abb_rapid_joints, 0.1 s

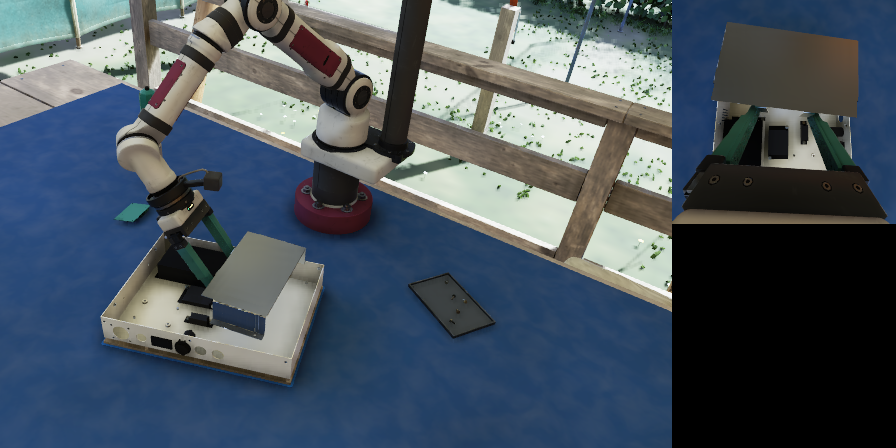R joints 13 44 93 9 77 18, 388 25 97, -18 52 -84, 95 31 -1, 71. Camera 969 546 768, -71 -39 -58, -54 84 9
MoveAbsJ [13.4,44.0,93.0,9.5,77.5,18.5], vmax, fine, tool0;
g_MoveTo 70.9;

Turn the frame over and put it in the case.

MoveAbsJ [11.5,44.5,94.5,9.4,77.3,15.4], vmax, fine, tool0;
g_MoveTo 61.2;
